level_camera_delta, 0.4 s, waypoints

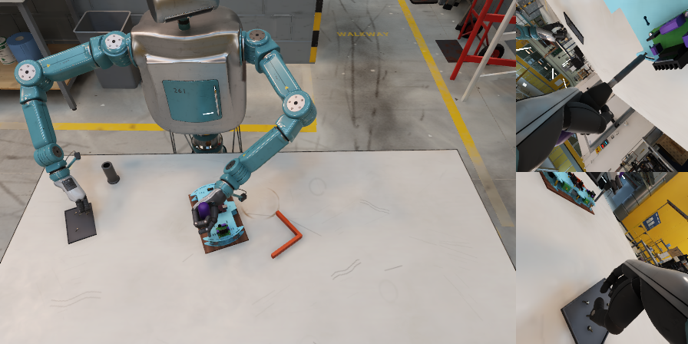R -639 1107 750, -5 99 -13, 69 -6 -72, 4, tips 18 33 107, 18 61 108, 7 44 74. L -170 974 567, 3 16 -99, 99 -15 0, 0, tips 37 -65 102, 20 -35 71, 5 -34 70. Base. Camera 1148, -1 77 64, 100 1 0

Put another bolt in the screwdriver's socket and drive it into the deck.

R500500500500500500499t500500500i500500500m500500499 L500500498500500500500t497493496i503489483m500491486
